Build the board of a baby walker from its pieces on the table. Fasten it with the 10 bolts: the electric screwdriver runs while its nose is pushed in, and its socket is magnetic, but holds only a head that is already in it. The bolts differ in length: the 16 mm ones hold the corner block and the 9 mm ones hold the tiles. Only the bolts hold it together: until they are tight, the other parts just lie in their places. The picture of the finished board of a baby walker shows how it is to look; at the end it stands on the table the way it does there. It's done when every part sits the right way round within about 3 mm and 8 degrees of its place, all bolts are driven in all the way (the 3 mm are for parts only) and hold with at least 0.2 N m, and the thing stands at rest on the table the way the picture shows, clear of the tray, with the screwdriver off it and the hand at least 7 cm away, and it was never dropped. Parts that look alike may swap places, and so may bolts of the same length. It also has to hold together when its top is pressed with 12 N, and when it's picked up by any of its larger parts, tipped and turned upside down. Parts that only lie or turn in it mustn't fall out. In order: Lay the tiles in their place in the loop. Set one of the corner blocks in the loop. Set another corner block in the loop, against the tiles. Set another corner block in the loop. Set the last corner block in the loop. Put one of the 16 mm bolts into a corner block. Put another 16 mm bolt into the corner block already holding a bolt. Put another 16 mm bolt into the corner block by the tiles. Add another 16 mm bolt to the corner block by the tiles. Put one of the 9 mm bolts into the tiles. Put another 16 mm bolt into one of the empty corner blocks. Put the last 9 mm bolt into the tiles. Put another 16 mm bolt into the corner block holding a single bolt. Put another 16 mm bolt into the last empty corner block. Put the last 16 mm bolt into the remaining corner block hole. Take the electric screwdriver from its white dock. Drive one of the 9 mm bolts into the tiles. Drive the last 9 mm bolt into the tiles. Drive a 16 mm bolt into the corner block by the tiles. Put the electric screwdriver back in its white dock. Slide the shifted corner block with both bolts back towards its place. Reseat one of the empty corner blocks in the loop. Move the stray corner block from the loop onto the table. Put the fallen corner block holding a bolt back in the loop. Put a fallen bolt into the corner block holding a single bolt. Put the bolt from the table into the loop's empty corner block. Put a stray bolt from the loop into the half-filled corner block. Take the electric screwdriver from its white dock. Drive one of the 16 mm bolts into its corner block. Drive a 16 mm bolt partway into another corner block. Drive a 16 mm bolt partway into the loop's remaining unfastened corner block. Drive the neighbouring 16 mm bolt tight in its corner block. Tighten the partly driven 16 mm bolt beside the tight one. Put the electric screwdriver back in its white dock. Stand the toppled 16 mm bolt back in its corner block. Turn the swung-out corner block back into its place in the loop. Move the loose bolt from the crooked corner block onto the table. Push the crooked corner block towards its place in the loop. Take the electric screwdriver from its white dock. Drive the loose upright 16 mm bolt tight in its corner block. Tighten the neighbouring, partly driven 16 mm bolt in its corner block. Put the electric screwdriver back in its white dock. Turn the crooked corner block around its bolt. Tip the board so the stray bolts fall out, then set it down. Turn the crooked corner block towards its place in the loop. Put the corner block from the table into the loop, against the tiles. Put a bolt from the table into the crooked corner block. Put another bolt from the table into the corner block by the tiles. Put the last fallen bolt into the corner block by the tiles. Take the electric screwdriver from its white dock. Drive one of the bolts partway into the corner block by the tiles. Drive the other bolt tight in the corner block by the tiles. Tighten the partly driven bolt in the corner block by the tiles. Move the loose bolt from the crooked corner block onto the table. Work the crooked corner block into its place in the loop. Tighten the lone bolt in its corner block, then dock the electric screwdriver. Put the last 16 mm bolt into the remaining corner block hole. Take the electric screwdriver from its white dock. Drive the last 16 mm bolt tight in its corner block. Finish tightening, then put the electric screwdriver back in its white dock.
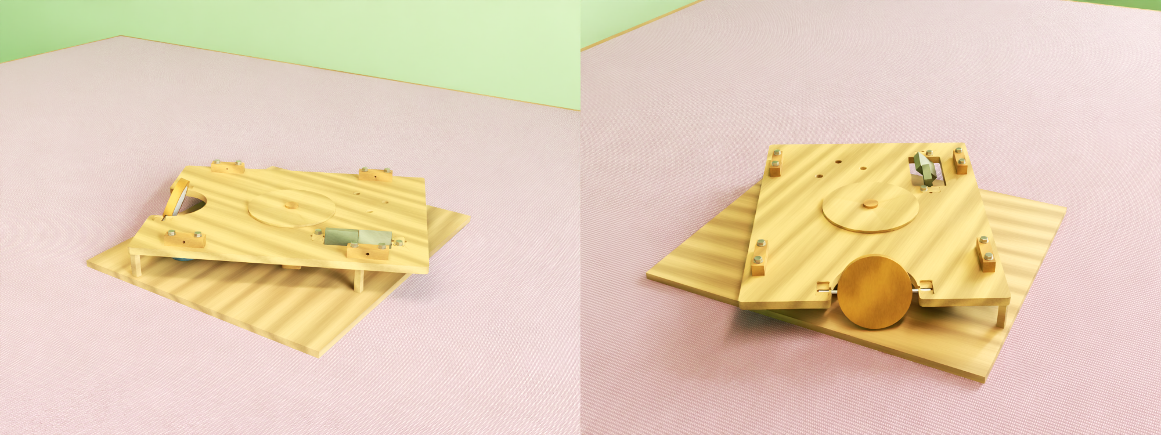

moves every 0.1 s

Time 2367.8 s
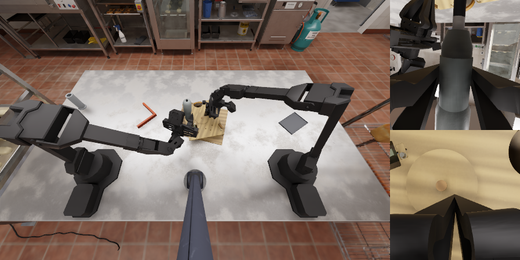C560 R511657358463593507507495600000 L493625338536520591407503536029 E500560

hold
hold
hold
hold
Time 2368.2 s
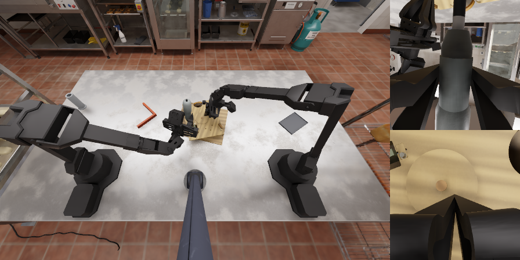C560 R511657358463593507507495600000 L493625338536520591407503536029 E500560

hold
hold
hold
L498507500
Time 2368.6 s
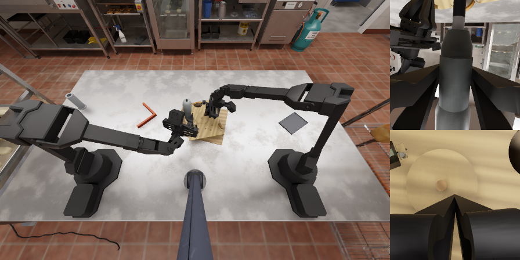C560 R511657358463593507507495600000 L493625338536520591407503536029 E500560

hold
hold
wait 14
L498502501499499500500
L499488501500500498500
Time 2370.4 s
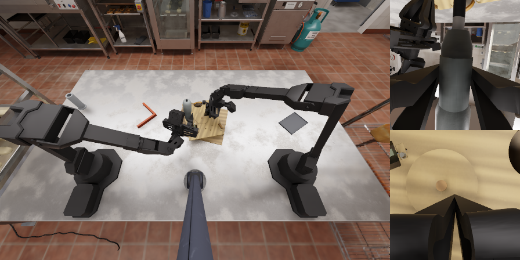C560 R511657358463593507507495600000 L493625338536520591407503536029 E500560

L501476501501500495500
L502471501502501494500
L503471501
L503468500502501494500
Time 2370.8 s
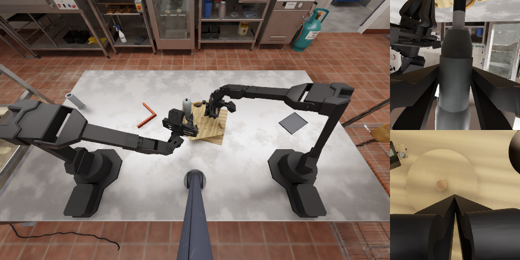C560 R511657358463593507507495600000 L493624338536520591407503536029 E500560

L503465500
L502462500
L501463499
L501465499
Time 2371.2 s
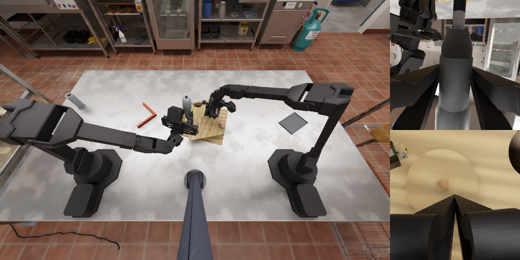C560 R511657358463593507507495600000 L493620338536519591407503537029 E500560

L502465497501499495500
L504467495501495496500
L505468492501491497500
L505471489501489496500
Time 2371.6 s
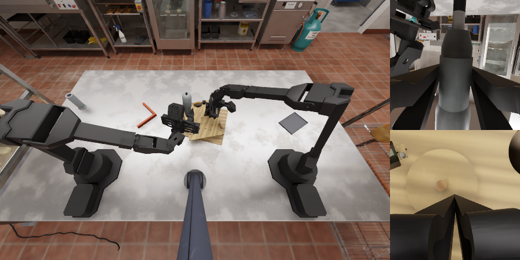C560 R511657358463593507507495600000 L493614337531519593405503531029 E500560

L505481487501489497500
L504489488500490497500
L502495490500492498500
L501500494501495498500
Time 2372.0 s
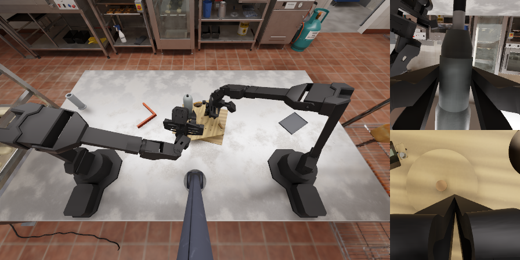C560 R511657358463593507507495600000 L494614333521519596402503521029 E500560

L500502498
L501499500502499498500
hold
hold
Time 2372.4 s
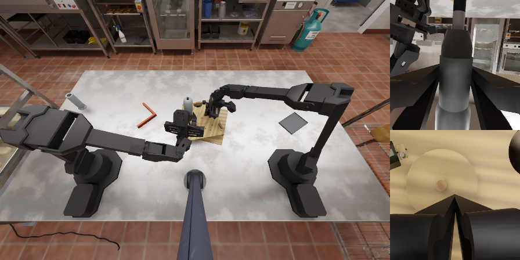C560 R511657358463593507507495600000 L494617333520519596402503519029 E500560

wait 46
L501490500
hold
hold
hold
hold
hold
hold
hold
hold
hold
hold
hold
hold
hold
hold
hold
hold
hold
hold
hold
hold
hold
hold
hold
hold
hold
hold
hold
hold
hold
hold
hold
hold
hold
hold
hold
hold
hold
L501492500
L501495500
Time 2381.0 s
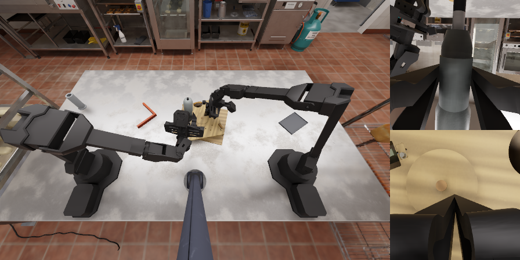C560 R511657358463593507507495600000 L494617333519519596402502519029 E500560

L500499499
L500502499
L501502499
L502501499
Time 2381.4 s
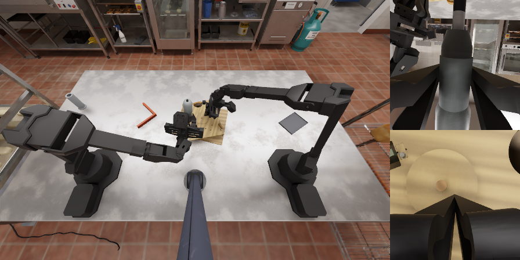C560 R511657358463593507507495600000 L493620333519519596402503519029 E500560

L502499499
L502497499
L502496499
L502495499
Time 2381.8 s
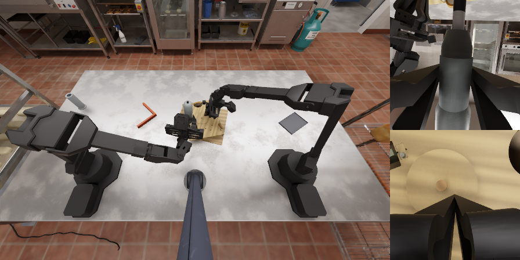C560 R511657358463593507507495600000 L494622333519519596402503519029 E500560

hold
L501494499
hold
hold
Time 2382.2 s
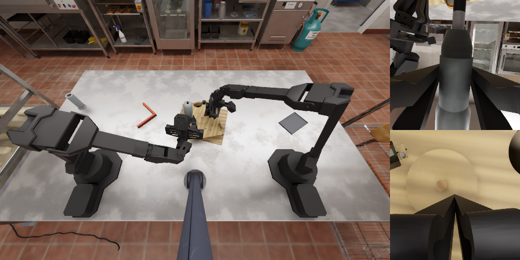C560 R511657358463593507507495600000 L493622333519519596402503519029 E500560

L502493499
L502494499
hold
hold
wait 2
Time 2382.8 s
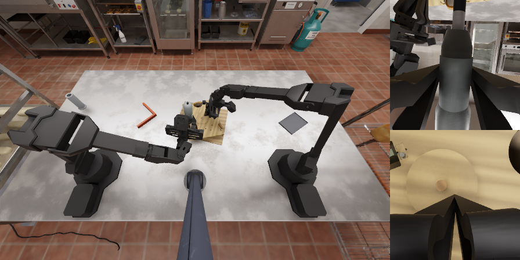C560 R511657358463593507507495600000 L493623333519519596402503519029 E500560

hold
hold
hold
hold
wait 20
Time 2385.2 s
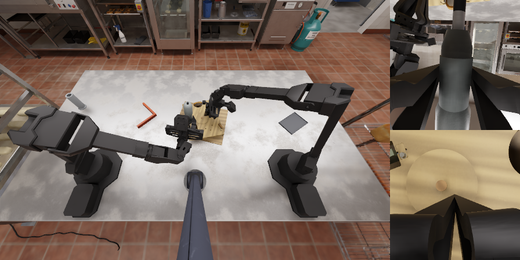C560 R511657358463593507507495600000 L493623333519519596402503519029 E500560

hold
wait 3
L502492499
hold
hold
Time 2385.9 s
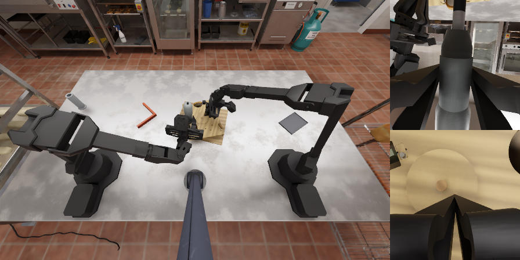C560 R511657358463593507507495600000 L493623333519519596402503519029 E500560

hold
hold
hold
hold
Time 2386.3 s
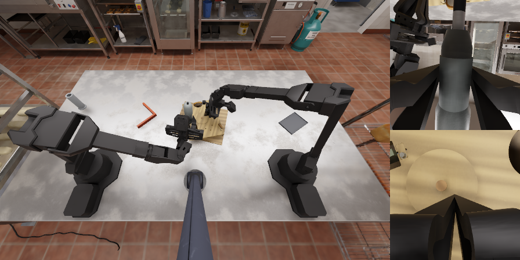C560 R511657358463593507507495600000 L493623333519519596402503519029 E500560

hold
hold
hold
hold
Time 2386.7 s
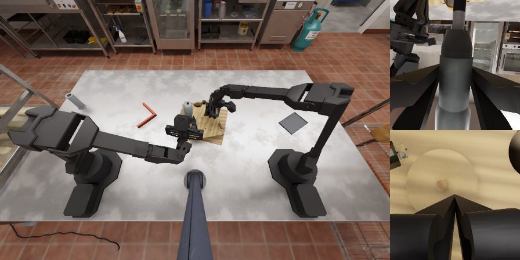C560 R511657358463593507507495600000 L493623333519519596402503519029 E500560

L502485499501500497500
L501477500501500495500
L501473499501500494500
L501471499
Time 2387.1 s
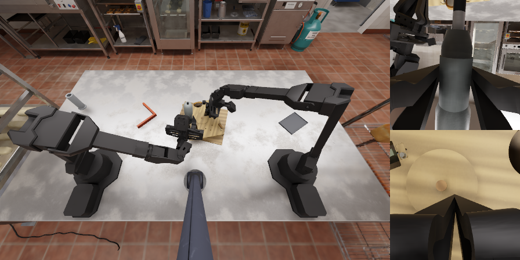C560 R511657358463593507507495600000 L493623333519519596402502519029 E500560

L501471498
L501472498
L500480498501500496500
L500488498501500498500
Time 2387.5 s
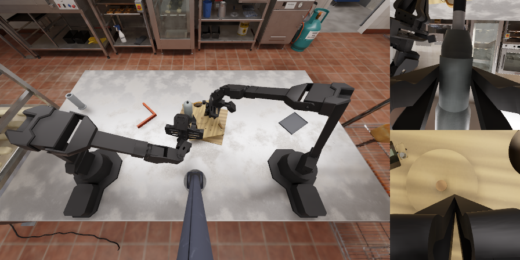C560 R511657358463593507507495600000 L493621332519519596402503519029 E500560

L500492499
L500493500
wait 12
L501492500
hold
hold
hold
L502493501
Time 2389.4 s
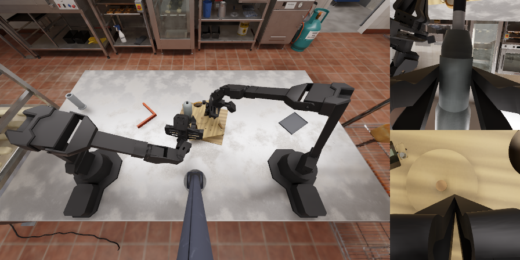C560 R511657358463593507507495600000 L493622332519519596402503518029 E500560

hold
hold
L502493501
L502493502
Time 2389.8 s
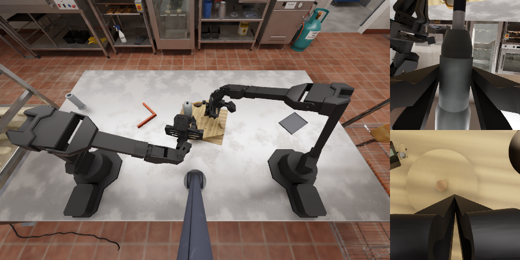C560 R511657358463593507507495600000 L493622332519519596402503518029 E500560

hold
L502493502
L502493502
hold
L502493501
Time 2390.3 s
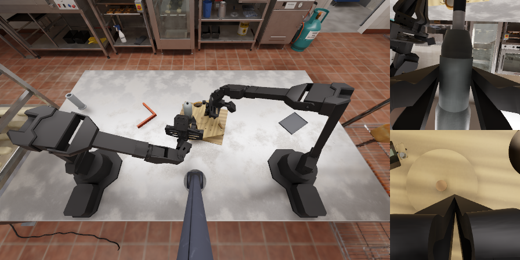C560 R511657358463593507507495600000 L493623332518519596402503518029 E500560

L502493501
hold
L502493501
hold
hold
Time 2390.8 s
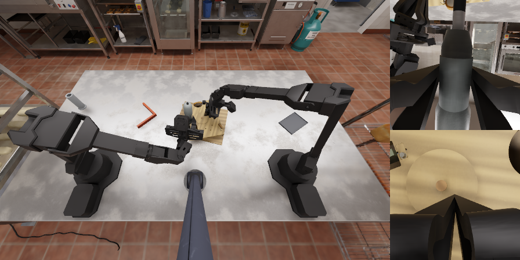C560 R511657358463593507507495600000 L493623332518519596402503518029 E500560

hold
hold
hold
hold
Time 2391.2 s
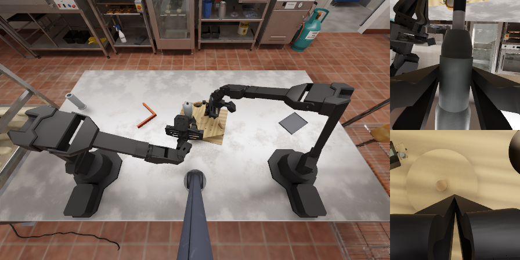C560 R511657358463593507507495600000 L493623332518519596402503518029 E500560

hold
hold
hold
hold
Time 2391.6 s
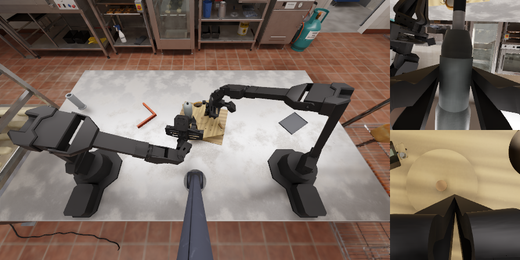C560 R511657358463593507507495600000 L493623332519519596402503518029 E500560

hold
hold
hold
hold
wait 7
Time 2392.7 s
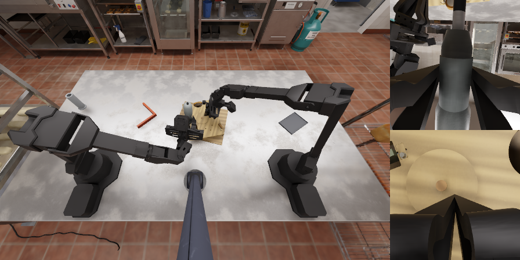C560 R511657358463593507507495600000 L493623332519519596402503518029 E500560

hold
hold
hold
hold
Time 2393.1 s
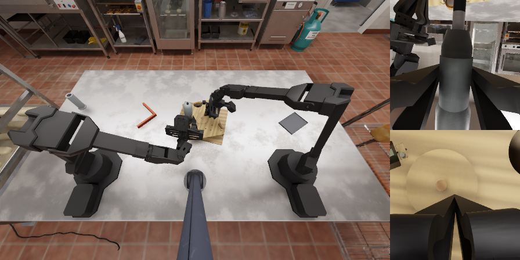C560 R511657358463593507507495600000 L493623332519519596402503518029 E500560

hold
hold
hold
hold
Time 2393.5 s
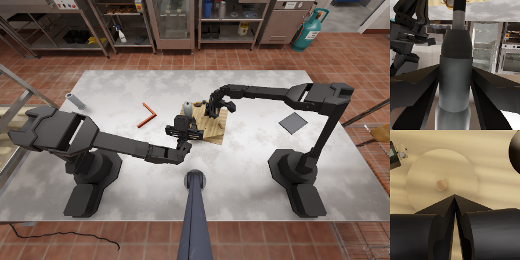C560 R511657358463593507507495600000 L493623332519519596402503518029 E500560

hold
hold
hold
hold
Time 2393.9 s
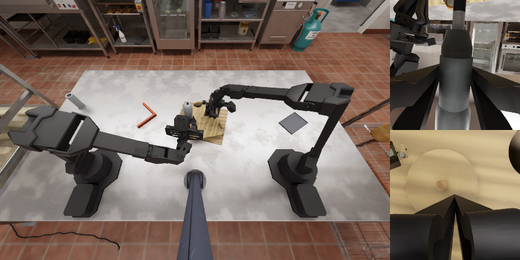C560 R511657358463593507507495600000 L493623332519519596402503518029 E500560

hold
hold
hold
hold
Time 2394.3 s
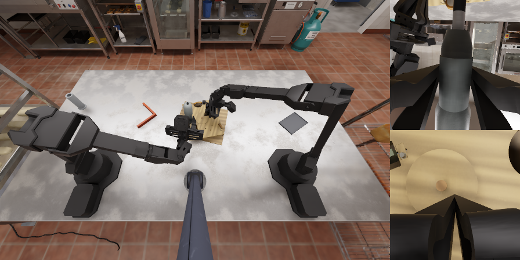C560 R511657358463593507507495600000 L493623332519519596402503518029 E500560

hold
hold
hold
hold
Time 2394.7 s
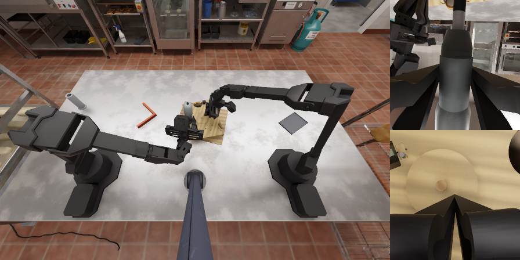C560 R511657358463593507507495600000 L493623332519519596402503518029 E500560

hold
L501495500501500499500
L501499500500500499500
L500502500500500500500
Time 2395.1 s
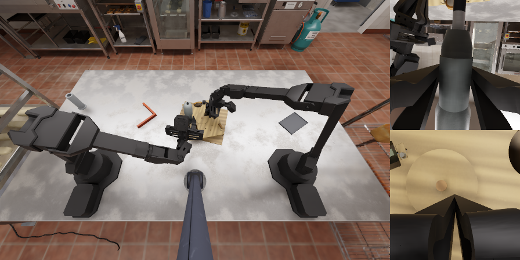C560 R511657358463593507507495600000 L493623332519519596402503518029 E500560

L500505499499500500500
L499508499499500501500
L498510499498500501500
L498510500
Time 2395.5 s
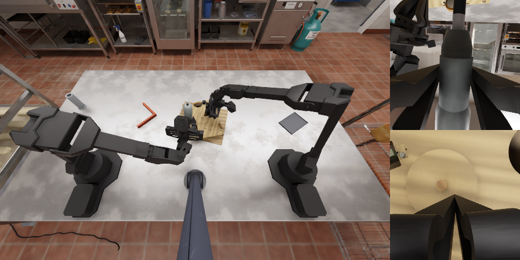C560 R511657358463593507507495600000 L493624332519519596402503518029 E500560

hold
L500506499499500501500
L501503499
hold
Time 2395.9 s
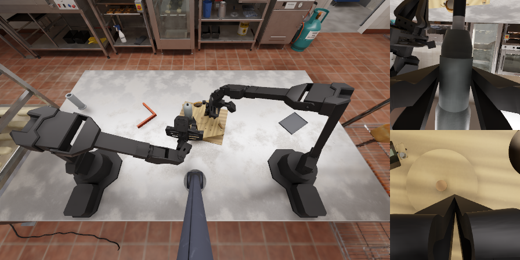C560 R511657358463593507507495600000 L493625332519519596402503518029 E500560

hold
hold
hold
hold
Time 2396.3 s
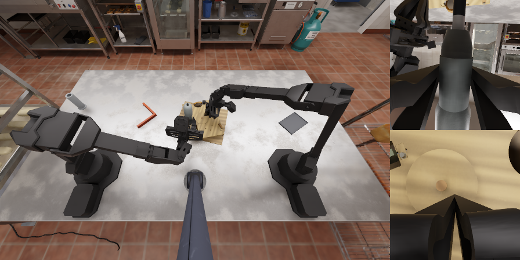C560 R511657358463593507507495600000 L493625332519519596402503518029 E500560

L501503499
L500504499
L498506499499499501500
hold
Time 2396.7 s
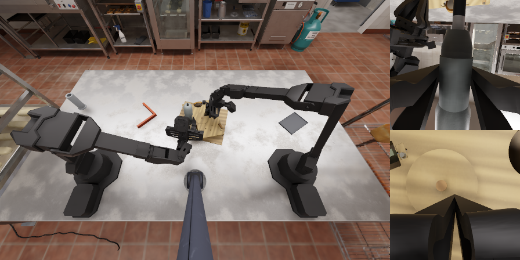C560 R511657358463593507507495600000 L493625332519519596402503518029 E500560

L498506499
L499506499499500502500
L499506498
hold
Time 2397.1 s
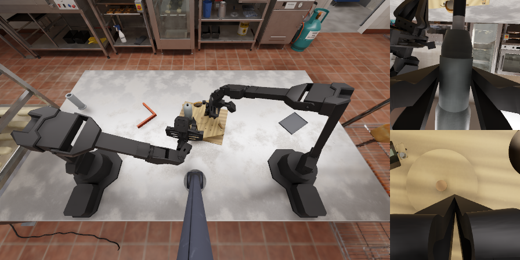C560 R511657358463593507507495600000 L493625332518519596402503518029 E500560

L500506498
hold
L500507498
hold
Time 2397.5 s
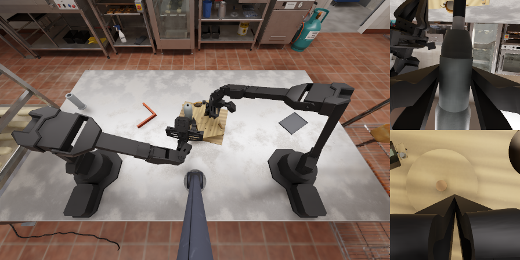C560 R511657358463593507507495600000 L493625332518519596402503518029 E500560

L499506498
L499506498498500501500
hold
hold
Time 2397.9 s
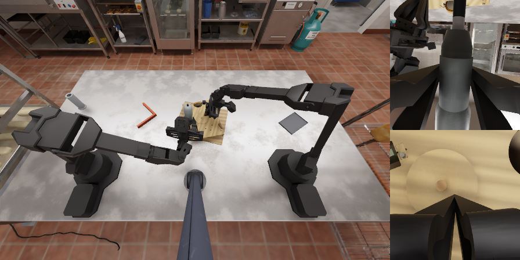C560 R511657358463593507507495600000 L493625332518519596402503518029 E500560

hold
hold
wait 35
L499504499
L500492499499500498500
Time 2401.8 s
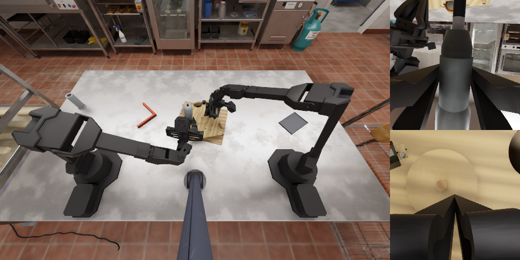C560 R511657358463593507507495600000 L493625332518519596402503518029 E500560

L501478500501500495500
L501472500501500494500
L502470500502500494500
L502468501
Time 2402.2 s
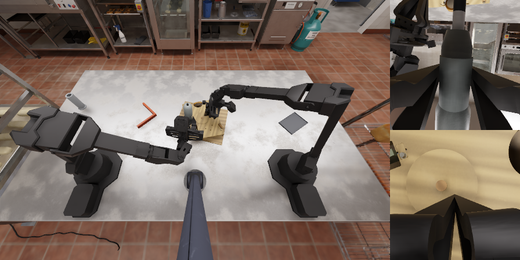C560 R511657358463593507507495600000 L493624332518519596402503518029 E500560

L502465501
L501463501
L500464501
L499466501
